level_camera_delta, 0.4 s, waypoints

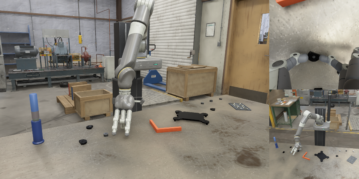R -50 418 964, -1 100 -5, -12 -5 -99, 32, tips 0 -30 158, 30 124 158, 0 26 160, -30 125 157. Base. Camera 426, 0 22 98, 100 0 0

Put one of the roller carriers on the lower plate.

R500500500500500500485t500501500i500495504m500495498r500494506
